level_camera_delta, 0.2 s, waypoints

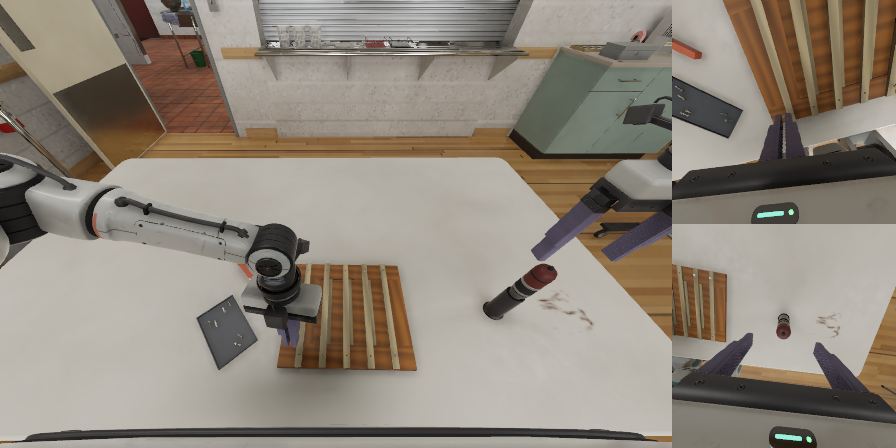R 413 316 221, 0 100 0, 100 0 0, 114. L -96 518 138, -2 98 -19, 99 -1 -16, 6. Base. Head 0 48. Camera 591, 0 74 67, 100 0 0

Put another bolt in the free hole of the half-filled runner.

R500500500500500500500 L522500495511523496494
